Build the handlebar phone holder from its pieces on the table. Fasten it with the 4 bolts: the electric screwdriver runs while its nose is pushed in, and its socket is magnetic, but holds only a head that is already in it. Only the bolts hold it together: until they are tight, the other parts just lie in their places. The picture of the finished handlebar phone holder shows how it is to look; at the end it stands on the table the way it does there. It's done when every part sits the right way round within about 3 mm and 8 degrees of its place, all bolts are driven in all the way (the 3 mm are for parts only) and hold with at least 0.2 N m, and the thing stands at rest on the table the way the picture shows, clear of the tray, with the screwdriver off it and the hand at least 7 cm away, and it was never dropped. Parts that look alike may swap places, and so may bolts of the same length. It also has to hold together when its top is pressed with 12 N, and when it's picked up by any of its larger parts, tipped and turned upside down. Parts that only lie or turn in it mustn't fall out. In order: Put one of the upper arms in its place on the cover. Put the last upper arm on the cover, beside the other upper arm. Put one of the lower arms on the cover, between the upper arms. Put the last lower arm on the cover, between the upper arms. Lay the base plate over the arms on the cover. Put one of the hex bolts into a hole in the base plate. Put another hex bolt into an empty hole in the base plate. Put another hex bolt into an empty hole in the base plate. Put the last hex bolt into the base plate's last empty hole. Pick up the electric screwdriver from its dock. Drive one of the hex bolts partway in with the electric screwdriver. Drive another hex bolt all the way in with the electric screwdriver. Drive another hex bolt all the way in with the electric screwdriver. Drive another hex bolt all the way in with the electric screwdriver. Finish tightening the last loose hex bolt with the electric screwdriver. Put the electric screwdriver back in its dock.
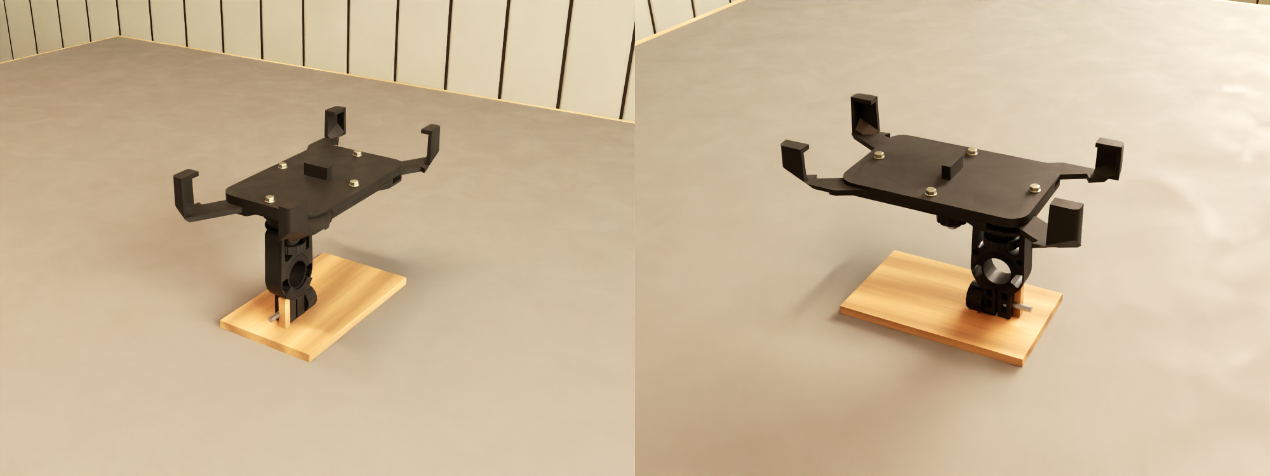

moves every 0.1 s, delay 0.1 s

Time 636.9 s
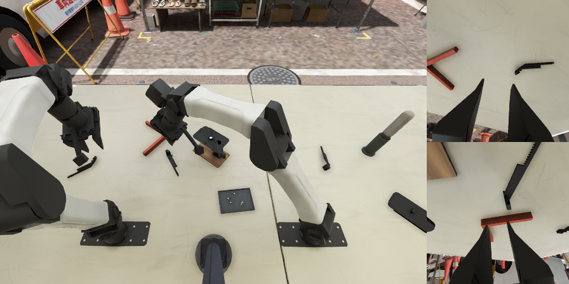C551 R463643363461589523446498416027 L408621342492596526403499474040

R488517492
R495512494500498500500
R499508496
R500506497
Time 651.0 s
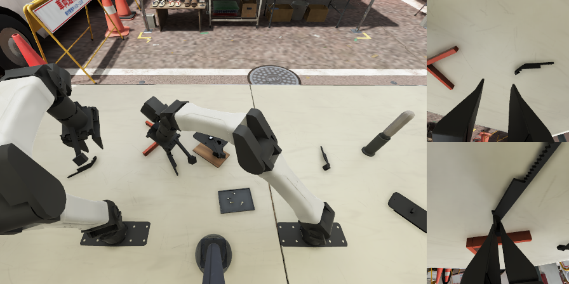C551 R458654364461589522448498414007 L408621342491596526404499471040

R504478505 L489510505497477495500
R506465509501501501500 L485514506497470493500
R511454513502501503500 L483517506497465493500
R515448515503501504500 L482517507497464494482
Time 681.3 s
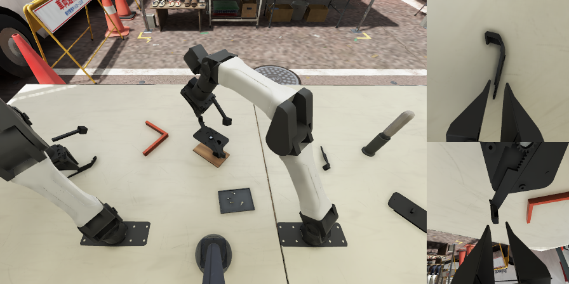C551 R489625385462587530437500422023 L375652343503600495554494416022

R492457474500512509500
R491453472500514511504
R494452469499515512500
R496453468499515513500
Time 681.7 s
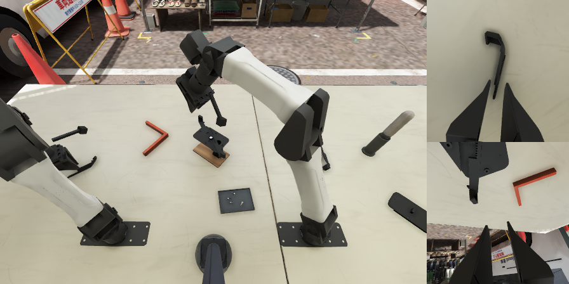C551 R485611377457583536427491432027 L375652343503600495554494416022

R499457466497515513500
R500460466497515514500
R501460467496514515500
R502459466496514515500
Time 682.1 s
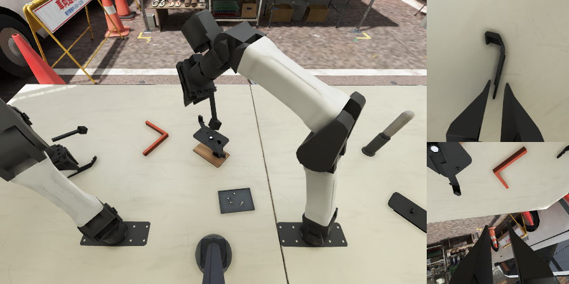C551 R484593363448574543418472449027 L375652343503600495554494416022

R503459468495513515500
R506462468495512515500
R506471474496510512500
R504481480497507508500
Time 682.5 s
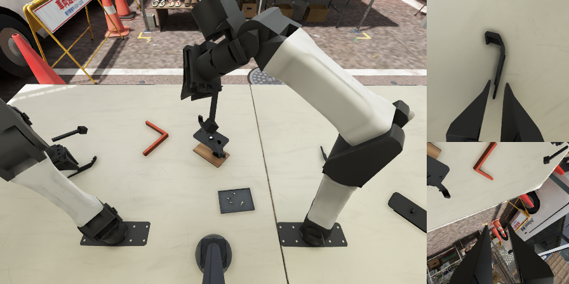C551 R486579352442566547419454464027 L375652343503600495554494416022

R501490489498504504500
hold
hold
hold
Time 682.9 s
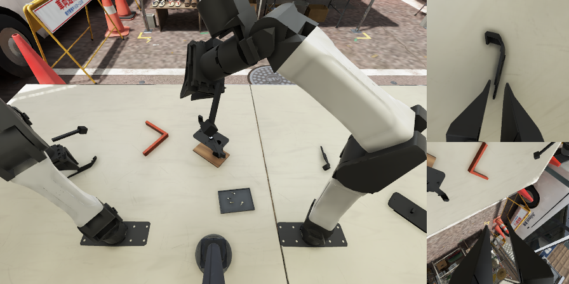C551 R486577349441565548419451468027 L375652343503600495554494416022

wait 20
L500502500
L500505500
L500509500500499499500
L501512499500499498500
L502513499
L501511499
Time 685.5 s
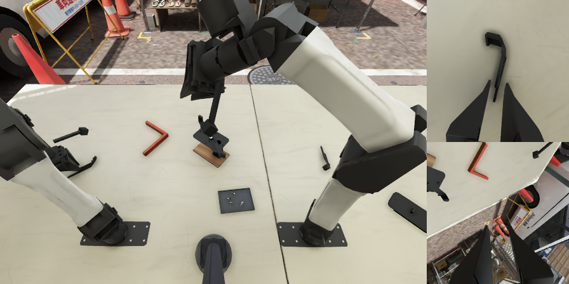C551 R486577349441565548419451468027 L375654343503600495555494416022

L500508499
L500505500
hold
hold
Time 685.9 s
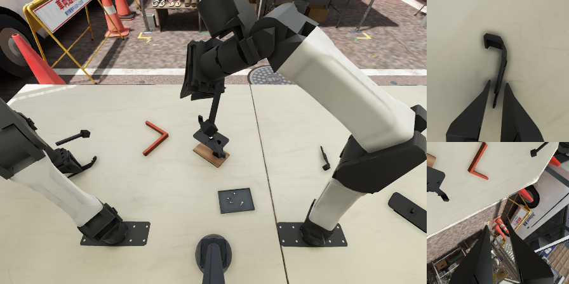C551 R486577349441565548419451468027 L375657343504600495555494417022

L501502500500500499478
hold
hold
hold
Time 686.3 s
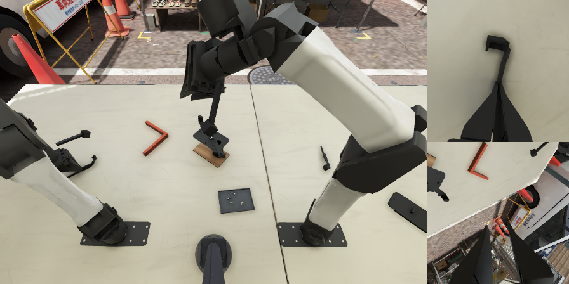C551 R486577349441565548419451468027 L376657343505600494554493416003

hold
hold
hold
hold
hold
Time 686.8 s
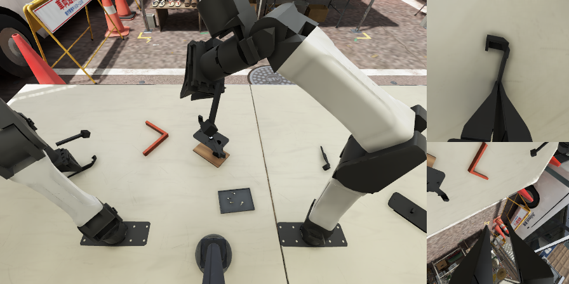C551 R486577349441565548419451468027 L376657343505600494554493416003

hold
hold
hold
L499502501500499500500
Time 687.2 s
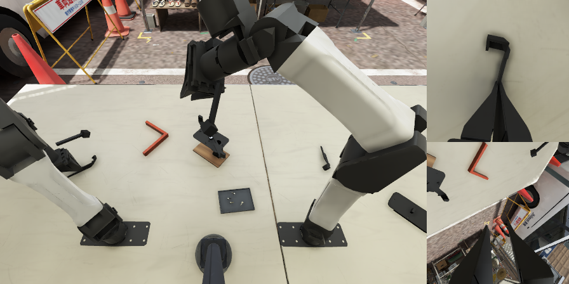C551 R486577349441565548419451468027 L376657343505600495554493416003

hold
hold
hold
hold
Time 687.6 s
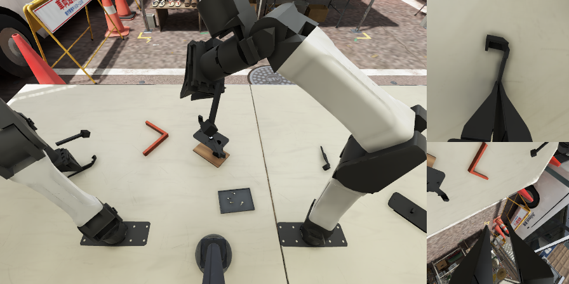C551 R486577349441565548419451468027 L376657343505600494555493417003

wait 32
R501500500 L499501501500500500500
R496505504 L500496503501501500500
R490512509 L502489507502503501500
R484519515 L505481516506507503500
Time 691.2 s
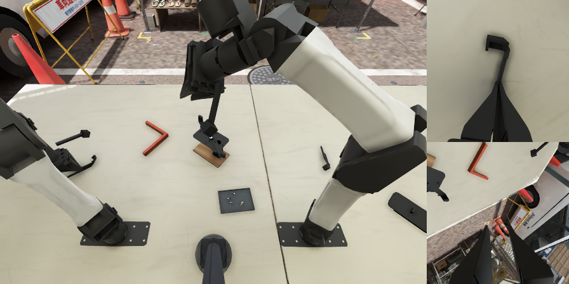C551 R485577350441565548419450468027 L376656343505600495554493416003

R482523518 L510474527511512506500
R483522517 L517472537516517507500
R487517513 L524472543519521508500
R491511509500500499500 L529472544521523508500
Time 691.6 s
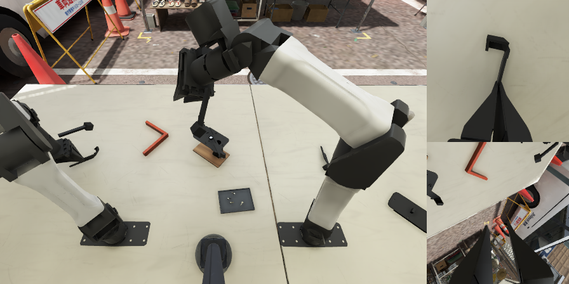C551 R479584356441565548419450468027 L381647354498600509539509408003

R495508507 L533471541521524507500
L536470537521524507500
R498503503500500500500 L538468534521524507500
R498502502 L542467529521525507500
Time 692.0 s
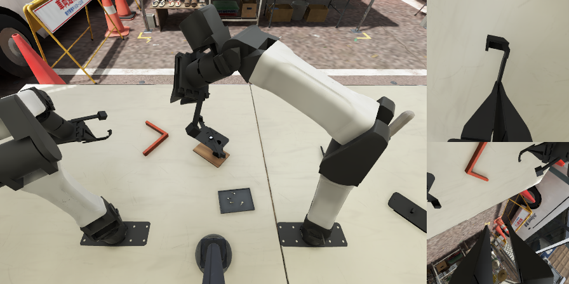C551 R477587357442565548419451468027 L393637369496593537508537408003

L545465526520525506500
L546464521520524506500
L546464518520524506500
L549464514520524505500
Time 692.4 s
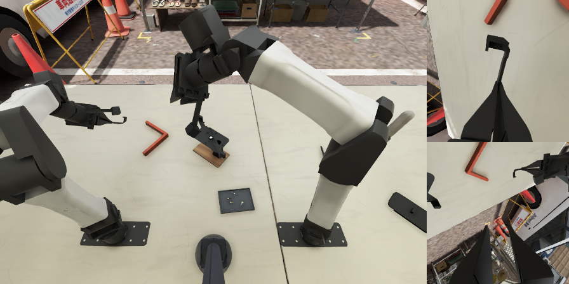C551 R477587358442565548419451468027 L408625378503582558480557420003

L551465511520524505500
L551465506520523505500
L550464502521523505500
L549463498521523504500
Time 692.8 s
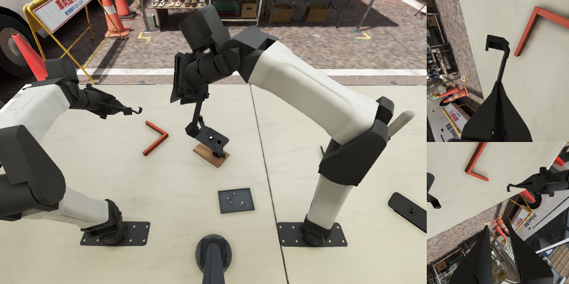C551 R477587358442565548419451468027 L429610383521563575453574452003

L549464493521523504500
L548463487521523504500
L548463483521523504500
L546463479521522503500
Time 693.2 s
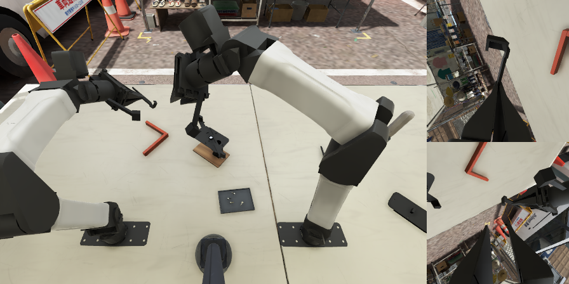C551 R477587358442565548419451468027 L447596380542543580440579489003

L542467478520521503500
L532474480516517502500
L522482485511511501500
L512490490506506501500
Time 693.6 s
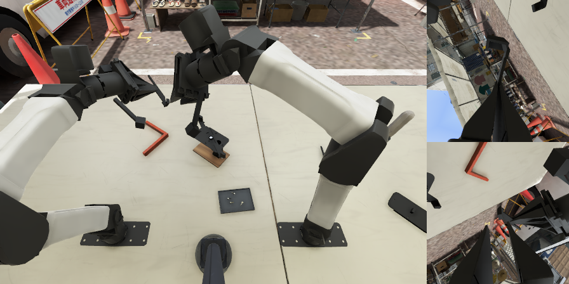C551 R477587358442565548419451468027 L461585373560526576439576522003

hold
hold
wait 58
R497503502
R494506502501499499500
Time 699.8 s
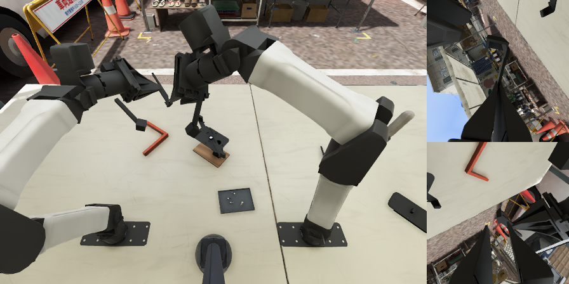C551 R477587357442565548419451468027 L463583371562524575439575526003

R492509504
R489510506502500500500
R487511507
R488511507
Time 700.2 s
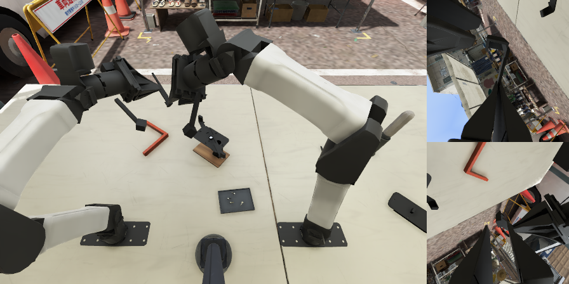C551 R474589359442564549419452467027 L463583371562524575439575526003

R490510507501499499500
R493506505
R495501504501500500500
hold
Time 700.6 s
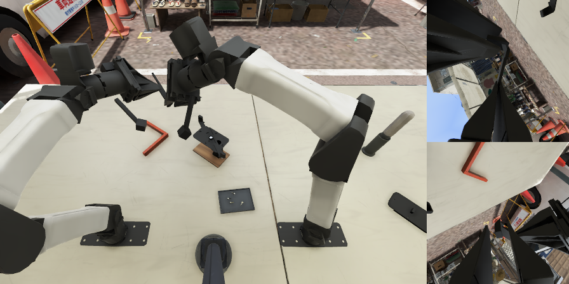C551 R471592361442565549419452466027 L463583371562524575439575526003

hold
R499500500501500500473
hold
hold
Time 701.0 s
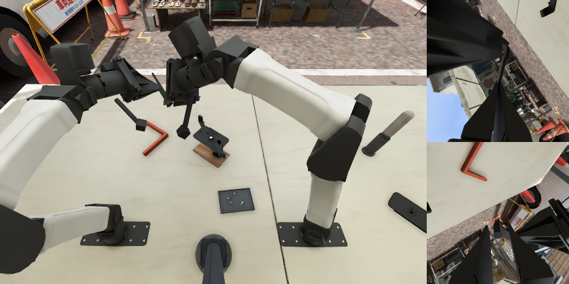C551 R470592361442564550419452466027 L463583371562524575439575526003

R498500500
hold
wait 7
L502499499501501500520
hold
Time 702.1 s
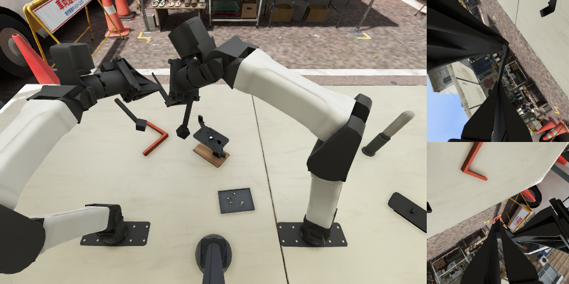C551 R470592362442564550419452467008 L463584371562524575439575526003

hold
hold
L500499498
L496498496500500500500
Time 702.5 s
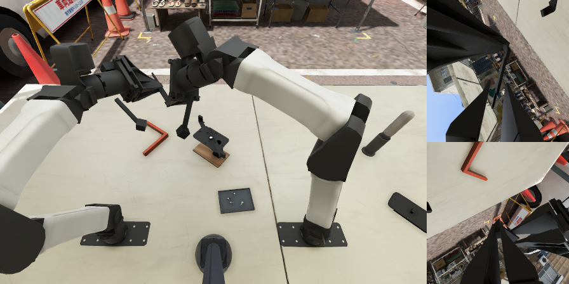C551 R470592362442564550419452467008 L463583371562524575439574527023

L492497493
L486494488500499500500
L484491484
L487491484
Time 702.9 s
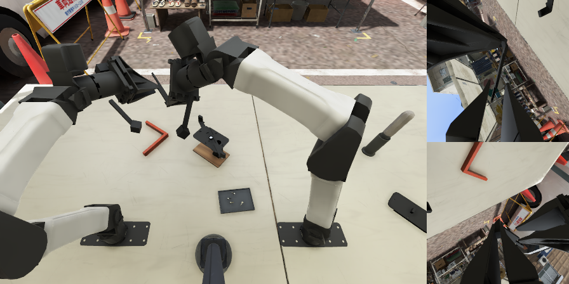C551 R470592362442564550419452467008 L459582368561524575439575526023

L491494488
hold
L498498497
L500498499501500501500
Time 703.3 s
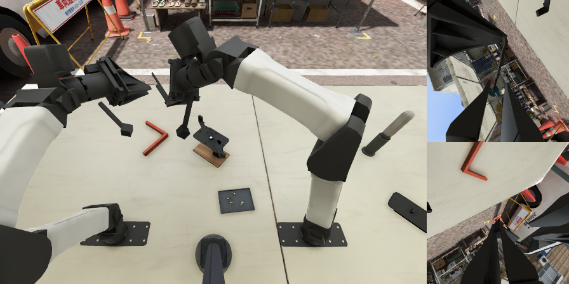C551 R470592362442564550419452467008 L456581365561524575439575526023

hold
L499498499
hold
hold
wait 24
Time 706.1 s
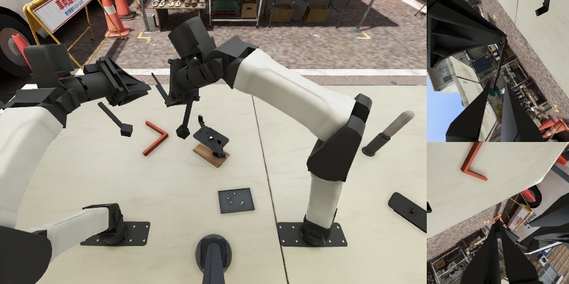C551 R470592362442564550419452467008 L456581364561524575438574526023

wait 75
R499500500
R505503501501499498500 L498499502498499502500
R513508502501498495500 L497499505496498505500
R525517503501495489500 L490500507492496511500
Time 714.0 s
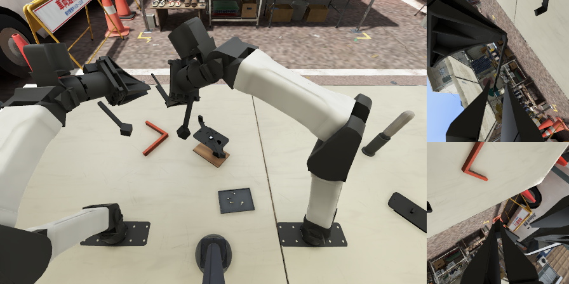C551 R471593362443565550418454466008 L456580365560526575437574524023

R537525504501492485500 L482502506487494518500
R544530504501489482500 L475508500484494523500
R547531503501487481500 L472517494481496525518
R549530502500485481500 L471528486480498526500
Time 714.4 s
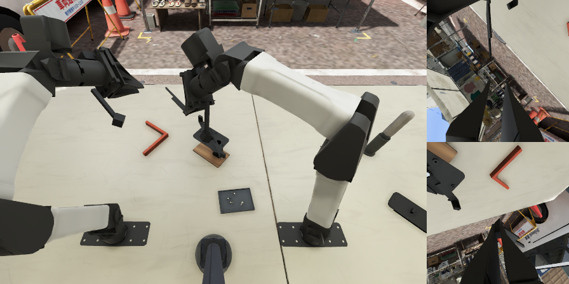C551 R485604364452576545415472456008 L449582367546551573420560508023

R552530499498484481500 L472535482481500525500
R553530497496484482500 L473541479482503523500
R553529494495483483500 L474544479482504521500
R551528491494483485500 L476545479483505519500
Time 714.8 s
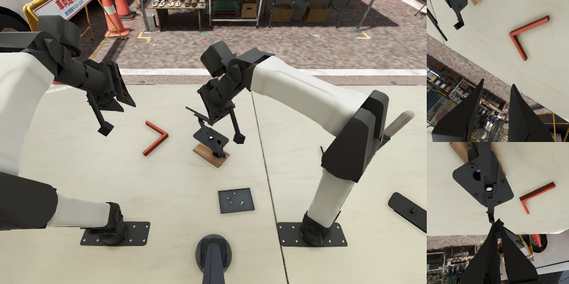C551 R507617363466589532422493438008 L437598359523581554404529497041

R549525488494483487500 L479545477484506518500
R540521489495486490500 L481543478485507516500
R529516492496490493500 L481541479485508515500
R517512496 L483534483488506512500
